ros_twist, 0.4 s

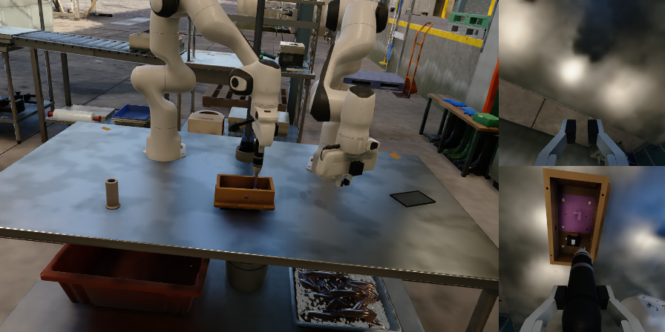R 386 54 972, 1 -1 -100, -98 -20 -1, 34. L 559 317 950, 0 0 -100, -50 87 0, 14. Camera 1668 50 1460, -91 -2 -40, -6 99 9

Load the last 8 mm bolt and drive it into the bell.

right_twist: {linear: {x: 0.002, y: 0.001, z: -0.001}, angular: {x: 0.00, y: 0.00, z: 0.00}}
right_gripper: {position: 0.024}
left_twist: {linear: {x: 0.000, y: 0.000, z: 0.000}, angular: {x: 0.00, y: 0.00, z: 0.00}}
left_gripper: {position: 0.014}
